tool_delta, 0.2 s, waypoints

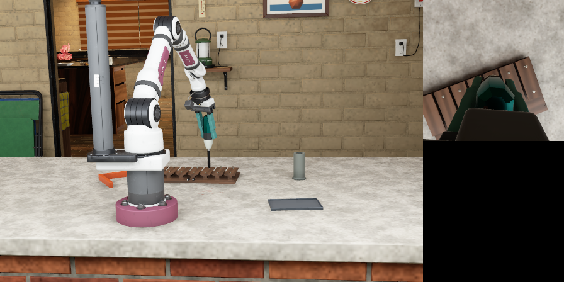R -17 341 1973, 17 96 24, 82 0 -58, 33. Camera 487, 0 18 98, 100 2 0

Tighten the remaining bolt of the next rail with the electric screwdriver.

R498500503500501500467
